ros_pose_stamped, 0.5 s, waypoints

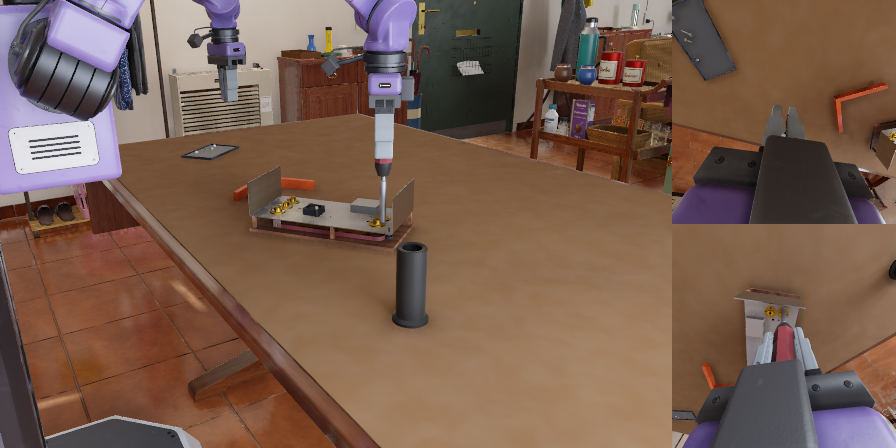R 523 -262 925, 0 0 -100, -54 -84 0, 28. L 469 331 943, 0 -1 -100, 20 -98 1, 9. Base. Camera -7 -1072 1155, 45 82 -35, 88 -48 -2
right_pose: {position: {x: 0.5234, y: -0.2621, z: 0.9254}, orientation: {x: -0.960, y: 0.280, z: 0.001, w: 0.000}}
right_gripper: {position: 0.0283}
left_pose: {position: {x: 0.4692, y: 0.3305, z: 0.9431}, orientation: {x: 0.995, y: 0.102, z: 0.001, w: 0.003}}
left_gripper: {position: 0.0094}
base: {forward: 0.0000, left: 0.0000, turn_left: 0.000}

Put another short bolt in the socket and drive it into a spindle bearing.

right_pose: {position: {x: 0.5234, y: -0.2621, z: 0.9183}, orientation: {x: -0.960, y: 0.281, z: 0.000, w: 0.002}}
right_gripper: {position: 0.0000}
left_pose: {position: {x: 0.4701, y: 0.3302, z: 0.9431}, orientation: {x: 0.995, y: 0.102, z: 0.000, w: 0.003}}
left_gripper: {position: 0.0097}
base: {forward: 0.0000, left: 0.0000, turn_left: -0.001}
